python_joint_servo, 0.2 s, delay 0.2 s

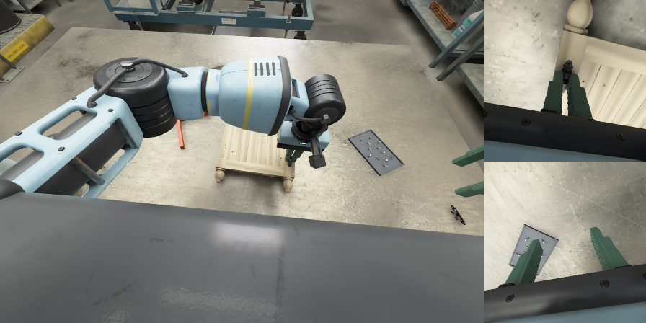R joints 84 90 -49 123 -88 94 143, 375 -443 912, 0 0 -100, -94 34 0, 66. L joints 111 -6 -94 79 -98 86 -98, 447 -112 806, 0 1 -100, 5 100 1, 9. Torso joints 366. Base. Head 5 63. Camera 192 6 1247, 46 4 -89, 10 -100 0
right.servo_j([1.462, 1.568, -0.860, 2.143, -1.531, 1.637, 2.490])
right.gripper.move(0.066)
left.servo_j([1.941, -0.103, -1.642, 1.379, -1.704, 1.497, -1.702])
left.gripper.move(0.009)
torso.move(0.366)
base.move(0.000, 0.000, 0.000)
head.move(0.095, 1.093)

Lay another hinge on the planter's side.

left.servo_j([1.940, -0.103, -1.645, 1.383, -1.706, 1.495, -1.706])
left.gripper.move(0.020)
